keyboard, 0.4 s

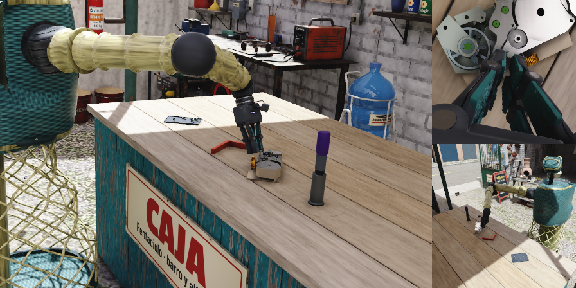R 163 578 1813, 26 92 -29, -75 0 -66, 8. Base. Camera 643, 2 30 95, 100 -6 0

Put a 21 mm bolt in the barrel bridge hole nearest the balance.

> d1 f2 s1 x8
